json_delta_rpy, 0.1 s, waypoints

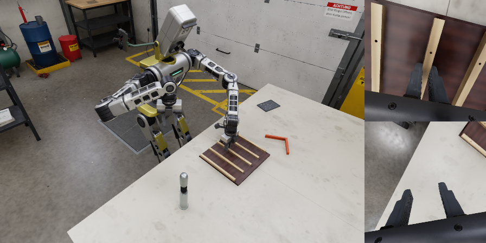R 328 -291 308, 0 0 -100, 76 65 0, 44. L 505 4 25, 0 0 -100, 11 99 0, 11. Base. Camera 929 -897 1011, -51 59 -63, 76 65 0

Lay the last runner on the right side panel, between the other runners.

{"right": {"position": {"x": 0.3, "y": 0.1, "z": -0.1}, "rotation": {"roll": 0.0, "pitch": 0.1, "yaw": 0.0}}, "left": {"position": {"x": -1.8, "y": 1.1, "z": -4.6}, "rotation": {"roll": 0.0, "pitch": 0.5, "yaw": 0.2}, "grip": 0.00}}
